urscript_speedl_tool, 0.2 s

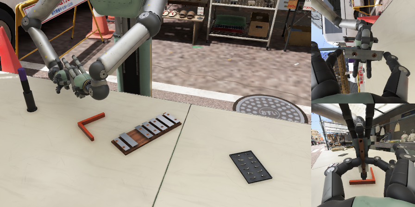R -361 636 1127, 59 -26 -76, -79 0 -61, 4, tips 0 -12 128, 23 77 145, 0 9 131, -23 77 145. L -357 632 1125, -62 24 74, 15 97 -19, 106, tips 0 62 145, 23 -102 130, 0 -62 147, -23 -102 129. Base. Camera 808, 0 56 83, 100 -1 0

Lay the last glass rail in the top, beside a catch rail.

speedl(in_tool([0.000, 0.000, 0.000, 0.00, 0.00, 0.00]), a=5) # right
rq_move(255) # right
set_thumb([0.000, 0.000, 0.000]) # right
set_index([0.000, 0.000, 0.000]) # right
set_middle([0.000, 0.000, 0.000]) # right
set_ring([0.000, 0.000, 0.000]) # right
speedl(in_tool([0.000, 0.000, 0.000, 0.00, 0.00, 0.00]), a=5) # left
rq_move(87) # left
set_thumb([0.000, -0.042, 0.008]) # left
set_index([0.000, 0.031, 0.028]) # left
set_middle([0.000, 0.065, 0.008]) # left
set_ring([0.000, 0.023, 0.018]) # left
set_base([0.000, 0.000, 0.00])
